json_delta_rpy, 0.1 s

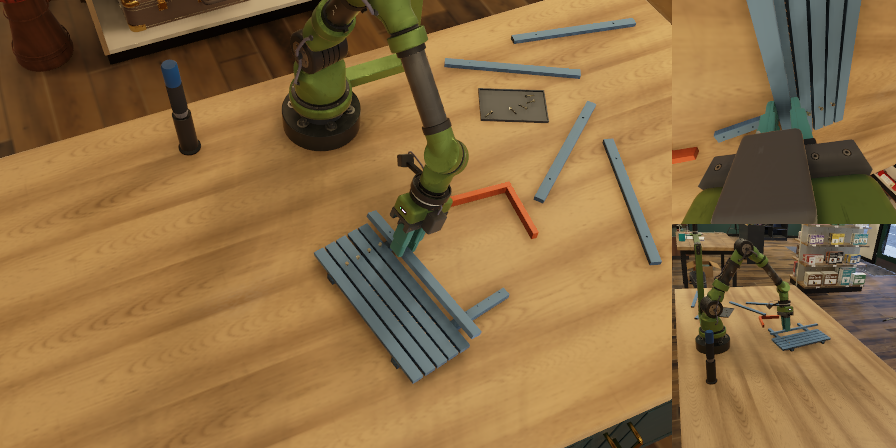R 396 6 61, 6 -30 -95, 18 -93 31, 21. Camera 1026 -385 1171, -53 22 -82, 38 92 -1

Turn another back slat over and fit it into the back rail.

{"arm": {"position": {"x": -0.4, "y": 1.7, "z": -4.1}, "grip": 0.19}}
